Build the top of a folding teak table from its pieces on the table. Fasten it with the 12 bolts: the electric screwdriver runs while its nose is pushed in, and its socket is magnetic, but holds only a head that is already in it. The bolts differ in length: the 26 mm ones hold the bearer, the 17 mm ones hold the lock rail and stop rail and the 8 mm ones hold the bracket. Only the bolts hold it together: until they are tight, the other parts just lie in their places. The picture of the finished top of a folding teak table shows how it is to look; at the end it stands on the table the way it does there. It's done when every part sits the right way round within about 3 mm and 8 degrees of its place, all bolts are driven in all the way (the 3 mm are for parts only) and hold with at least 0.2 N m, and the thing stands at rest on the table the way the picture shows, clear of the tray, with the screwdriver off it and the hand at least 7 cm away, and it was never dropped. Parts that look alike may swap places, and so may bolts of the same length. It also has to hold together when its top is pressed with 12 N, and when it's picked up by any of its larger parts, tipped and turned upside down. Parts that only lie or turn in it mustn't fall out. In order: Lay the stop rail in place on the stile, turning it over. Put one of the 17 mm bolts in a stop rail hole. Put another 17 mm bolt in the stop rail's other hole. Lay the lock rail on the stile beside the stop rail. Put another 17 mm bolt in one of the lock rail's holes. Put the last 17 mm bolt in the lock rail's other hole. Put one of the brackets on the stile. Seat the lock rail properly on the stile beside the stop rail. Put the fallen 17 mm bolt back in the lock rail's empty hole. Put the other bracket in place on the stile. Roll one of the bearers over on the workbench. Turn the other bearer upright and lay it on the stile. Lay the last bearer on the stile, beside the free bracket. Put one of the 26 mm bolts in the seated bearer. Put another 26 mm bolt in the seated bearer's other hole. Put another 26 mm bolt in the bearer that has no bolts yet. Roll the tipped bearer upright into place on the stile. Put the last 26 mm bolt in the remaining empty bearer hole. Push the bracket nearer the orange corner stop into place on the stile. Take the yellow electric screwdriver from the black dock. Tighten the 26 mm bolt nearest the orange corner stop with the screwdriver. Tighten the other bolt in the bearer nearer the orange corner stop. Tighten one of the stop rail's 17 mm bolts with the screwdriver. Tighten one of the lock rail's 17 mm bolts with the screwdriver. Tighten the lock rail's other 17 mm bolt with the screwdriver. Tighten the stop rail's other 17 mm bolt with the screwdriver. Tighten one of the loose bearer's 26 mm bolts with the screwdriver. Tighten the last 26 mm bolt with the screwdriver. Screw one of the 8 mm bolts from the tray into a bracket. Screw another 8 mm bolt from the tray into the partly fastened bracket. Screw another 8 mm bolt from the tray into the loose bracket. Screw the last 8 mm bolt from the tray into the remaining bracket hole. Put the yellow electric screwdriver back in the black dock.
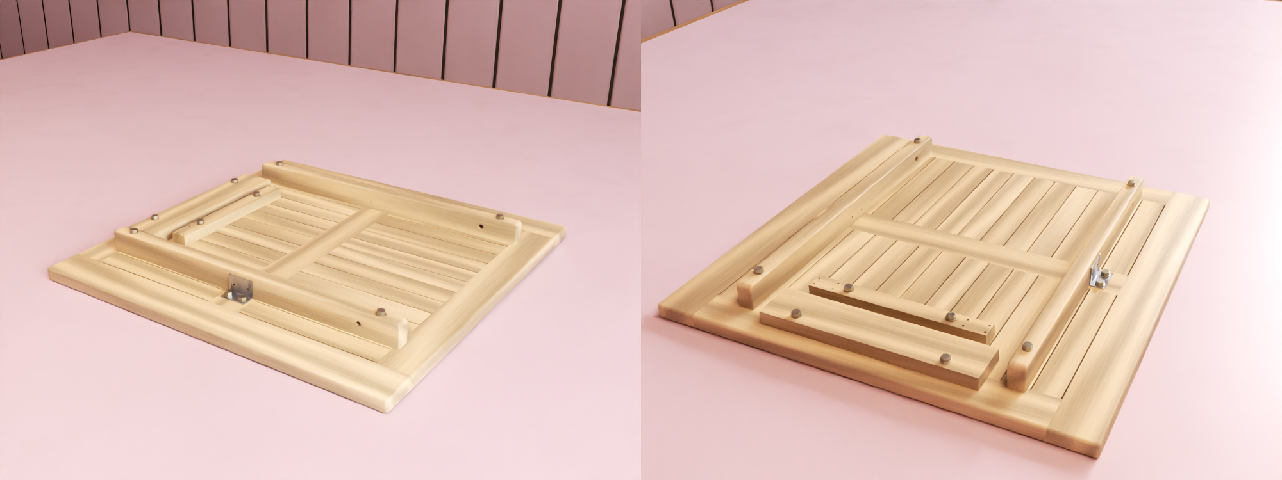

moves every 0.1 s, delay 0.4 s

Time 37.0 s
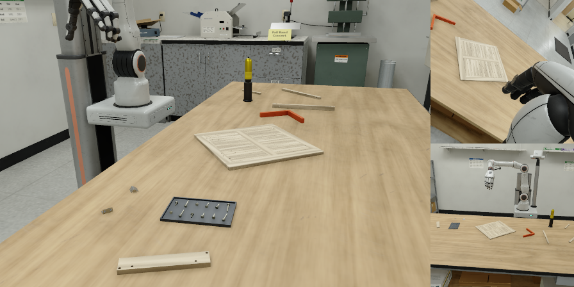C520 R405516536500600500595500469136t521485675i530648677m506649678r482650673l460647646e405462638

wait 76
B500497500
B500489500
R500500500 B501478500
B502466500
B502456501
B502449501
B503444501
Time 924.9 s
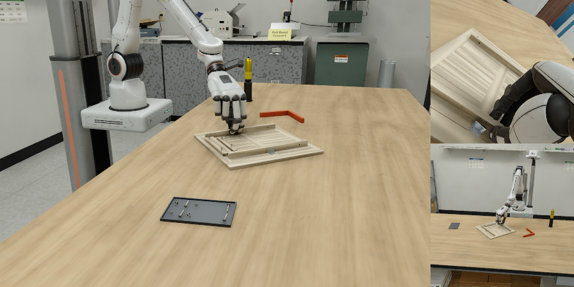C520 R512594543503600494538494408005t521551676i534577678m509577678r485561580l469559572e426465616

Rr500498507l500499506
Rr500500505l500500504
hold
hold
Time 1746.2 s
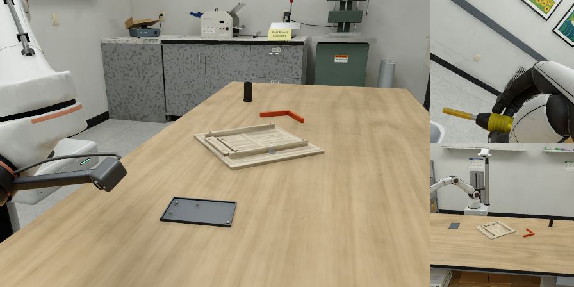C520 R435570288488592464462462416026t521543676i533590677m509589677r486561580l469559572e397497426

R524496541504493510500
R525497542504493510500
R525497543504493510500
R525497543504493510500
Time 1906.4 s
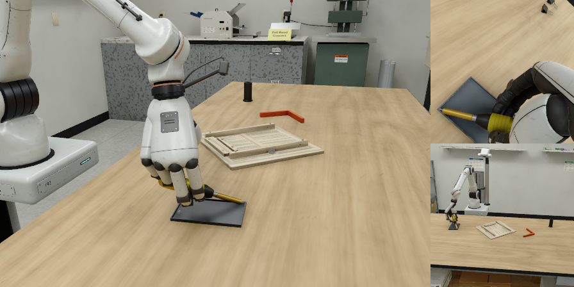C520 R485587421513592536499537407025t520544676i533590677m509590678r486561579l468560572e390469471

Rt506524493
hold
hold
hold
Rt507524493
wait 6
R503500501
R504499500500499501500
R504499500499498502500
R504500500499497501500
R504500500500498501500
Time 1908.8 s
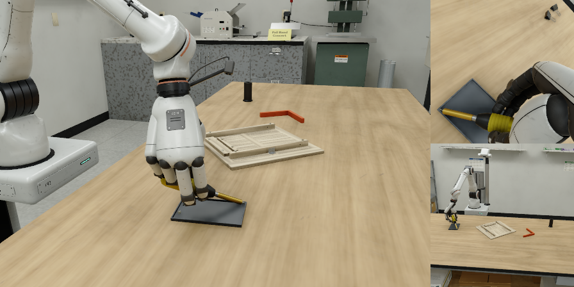C520 R486586420508593536503536407025t520544676i533590677m509590678r486561579l468560572e392469470

hold
hold
hold
hold
hold
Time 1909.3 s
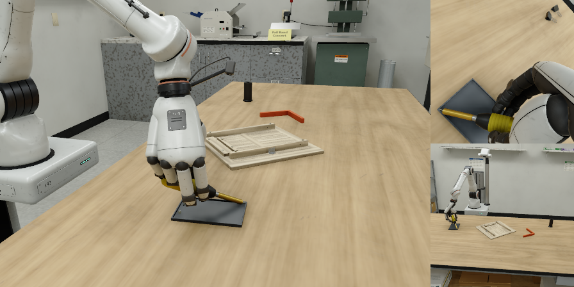C520 R486586420507593536503536407025t520544676i533590677m509590678r486561579l468560572e392470470

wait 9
R502501502
R502502503500501499500
R501502504500502499500
R501502504501503499500
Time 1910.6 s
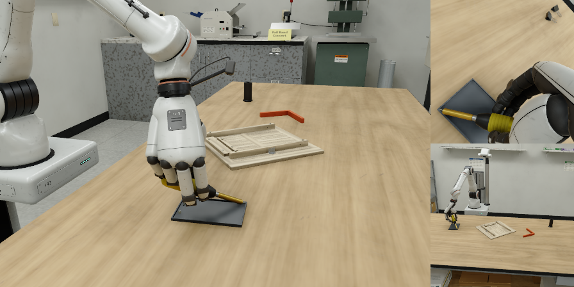C520 R486586420507593536503536407025t520544676i533590677m509590678r486561579l468560572e392470470

R501503504501503499500
R501503504500502498500
R501503504500502498500t508524493
R501503504500502499500
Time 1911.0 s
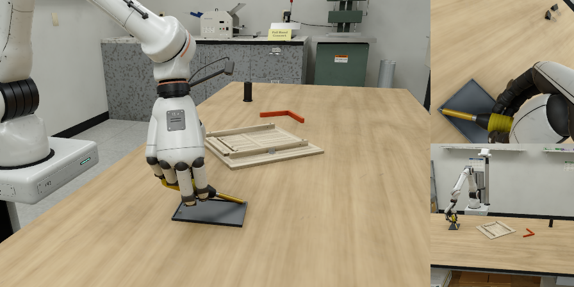C520 R486586420509593536502536407025t520544676i533590677m509590678r486561579l468560572e392469470

R502502503500502499500
hold
hold
R502501502
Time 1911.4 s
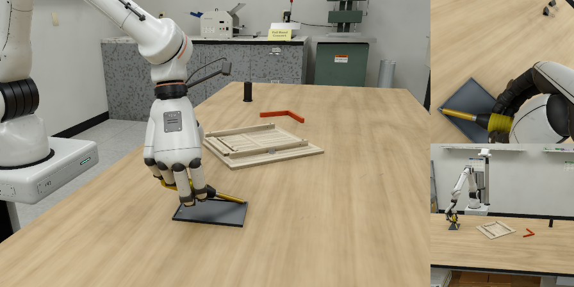C520 R486587421512593536500536407025t521544676i533590677m509590678r486561579l468560572e391469470

hold
hold
hold
hold
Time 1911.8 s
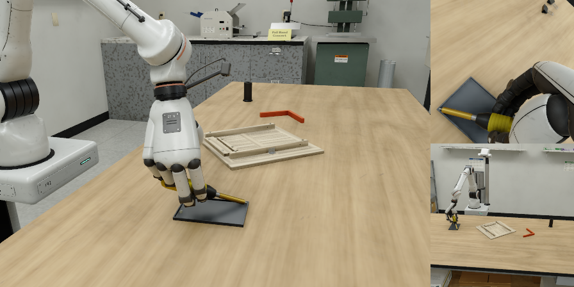C520 R486588421513592536499536407025t521543676i533590677m509590678r486561579l468560572e391469471

hold
hold
hold
hold
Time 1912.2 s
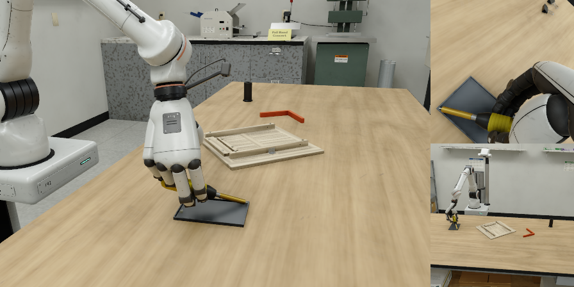C520 R486588422513592536499536407026t521543676i533590677m509590678r486561579l468560572e391469471

hold
hold
hold
hold
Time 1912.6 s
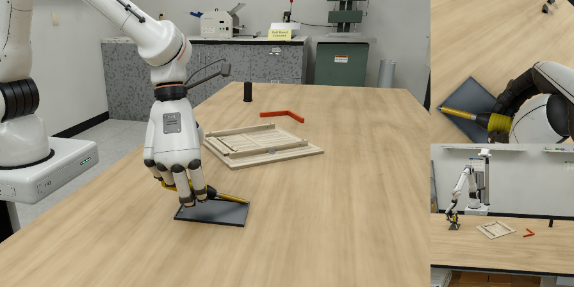C520 R486588422513592536499536407026t521543676i533590677m509590678r486561579l468560572e391469471

hold
hold
hold
hold
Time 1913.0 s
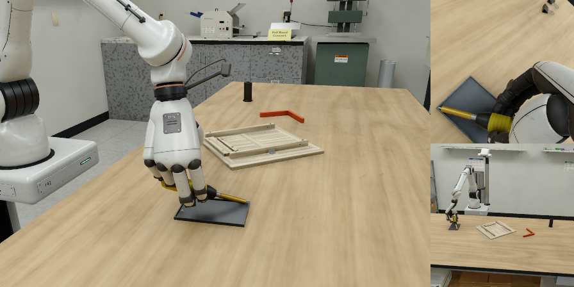C520 R486588422513592536499536407026t522543676i533590677m509590678r486561579l468560572e391469471

hold
hold
hold
hold
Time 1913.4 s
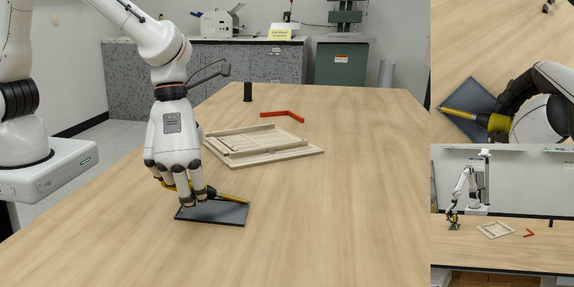C520 R486588422513592536499536407026t522543676i533590678m509590678r486561579l468560572e391469471

hold
hold
hold
hold
hold
Rt506524492
hold
hold
hold
hold
hold
hold
hold
Rt506524493
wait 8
Rt505524493
hold
R501499500t502524493
R498498500
R496497500
R495497500
R493496499
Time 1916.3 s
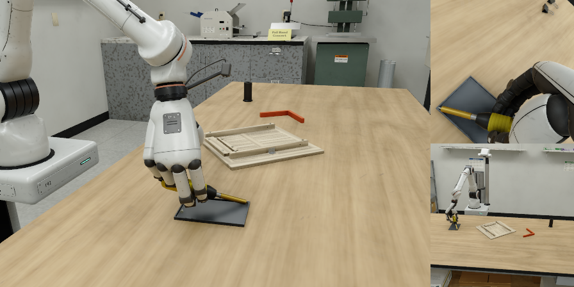C520 R486588422513592536499536407026t521543676i533590678m509590678r486561579l468560572e391469471

R492494499
R492491499
R493487498
R494486498
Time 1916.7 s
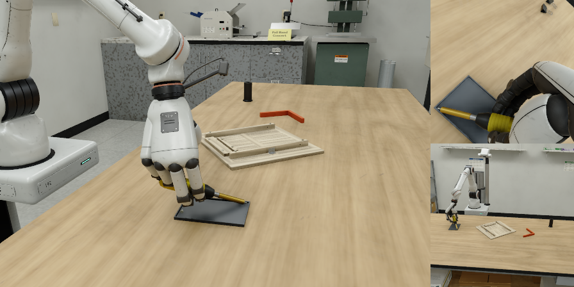C520 R484587421513592536499536407026t521543676i533590678m509590678r486561579l468560572e390468471

R496492499
hold
hold
hold
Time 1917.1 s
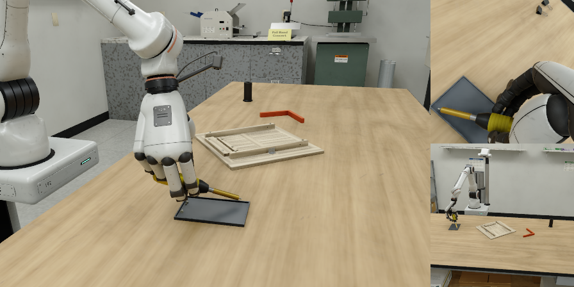C520 R482583421514592536499536407026t521543676i533590678m509590678r486561579l468560572e386467472

hold
R499498500
hold
hold
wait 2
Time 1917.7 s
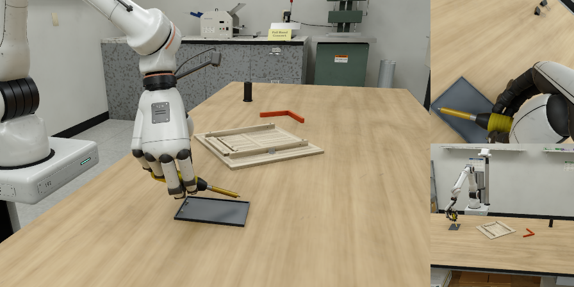C520 R481583421513592536499536407026t521543676i533590678m509590678r486561579l468560572e385467473

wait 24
R500497502500499500500t504532489i498485495m499484493
R501495507499498501500t504534488i498484495m499483493
R504491515496496502500i498483495
R507487524494493503500
R510484533493490504500m499482492
R512482539491487505500
R513481543490486506500t504534487
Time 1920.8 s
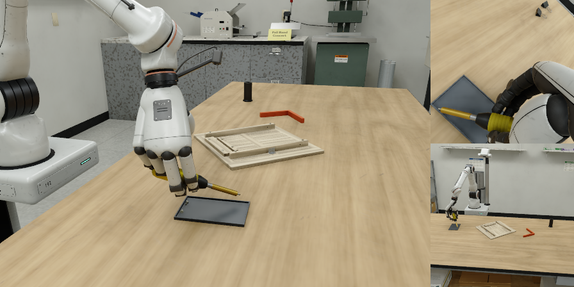C520 R482582423512593535500535406025t521544676i534590678m509590678r486561579l468560572e385467473

R513482545490486506500
R513485544491486506500
R514486544491486506500
R513487545491486506500t504533488
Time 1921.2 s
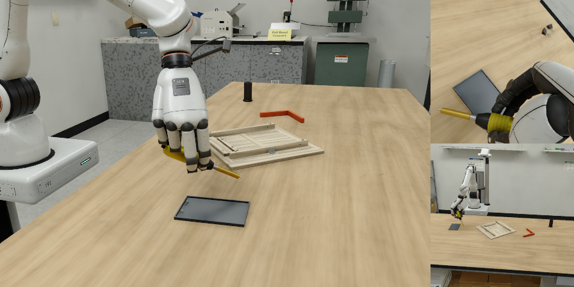C520 R486575437500597523514523404025t521544676i534590678m509590678r486561579l468560572e384465478

R513488544491486506500
R513489545491486506500
R513491545491487506500
R512491544491487506500
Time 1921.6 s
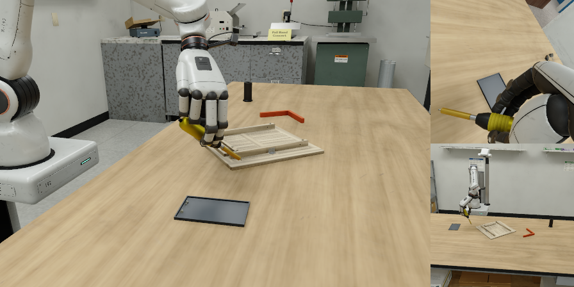C520 R492569456488599506533509406025t521544676i534591678m509590678r486561579l468560572e386466484

R512492544491486506500
R512492544491486506500
R511493544491486506500
R511495544491486506500
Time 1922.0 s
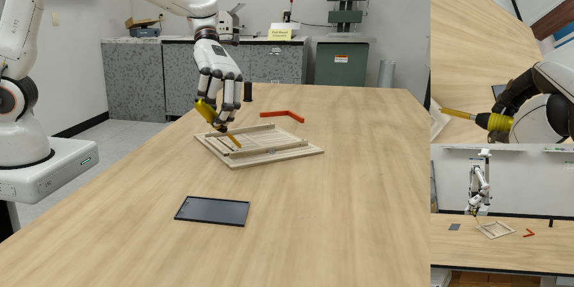C520 R498564474479597487551499414025t521544676i534591678m509590678r486561579l468560572e392468491

R511496544491486506500
R511496543491486505500
R511496544490486505500m499483492
R510497543490487506500
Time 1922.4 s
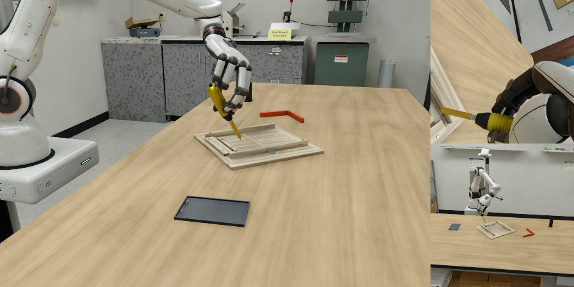C520 R503561493475591467568492427025t522544676i534591678m509590678r486561579l468560572e399472499

R510499544491486506500
R509500544491486505500
R509501543490486505500t503533488
R509503544490486506500
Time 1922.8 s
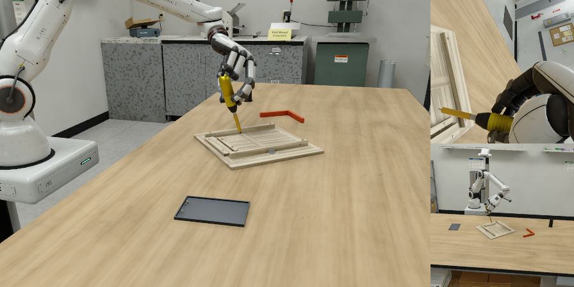C520 R509559512476582448583489445025t522544676i534591678m509590678r486561579l468560572e406478510

R509505543490486506500
R509505540491487505500
R508505535492488504500
R506504526494491503500i497482494m499483493
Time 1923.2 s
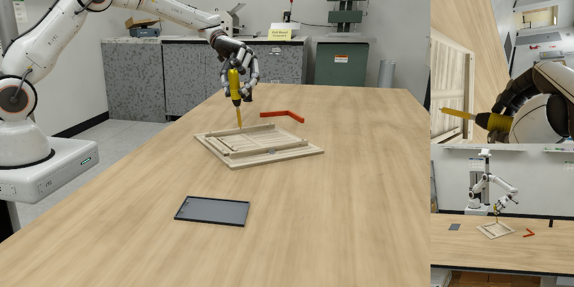C520 R514559530482571432593490465025t522544676i534591678m509589678r486561579l468560572e411487522

R503502518496493502500t502533488
R502500510498496501500
hold
hold
